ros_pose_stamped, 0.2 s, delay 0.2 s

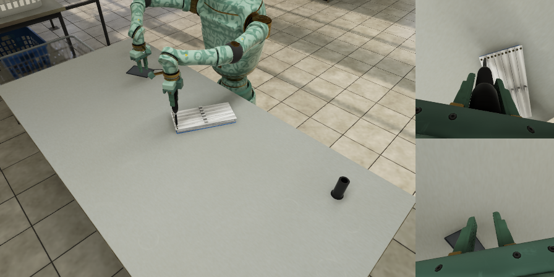R 569 -174 121, 0 0 -100, 98 18 0, 30. L 677 245 184, 1 0 -100, -84 -54 -1, 34. Base. Camera 1275 1115 965, -48 -53 -70, -73 68 -1
right_pose: {position: {x: 0.5692, y: -0.1742, z: 0.1213}, orientation: {x: -0.641, y: -0.767, z: -0.002, w: 0.001}}
right_gripper: {position: 0.0297}
left_pose: {position: {x: 0.6771, y: 0.2447, z: 0.1837}, orientation: {x: -0.877, y: 0.480, z: -0.002, w: 0.003}}
left_gripper: {position: 0.0344}
base: {forward: 0.0000, left: 0.0000, turn_left: 0.000}

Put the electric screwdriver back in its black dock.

right_pose: {position: {x: 0.5692, y: -0.1746, z: 0.1210}, orientation: {x: -0.641, y: -0.767, z: -0.002, w: 0.002}}
left_pose: {position: {x: 0.6768, y: 0.2448, z: 0.1987}, orientation: {x: -0.877, y: 0.480, z: -0.001, w: 0.003}}
left_gripper: {position: 0.0244}
base: {forward: 0.0000, left: -0.0001, turn_left: 0.000}
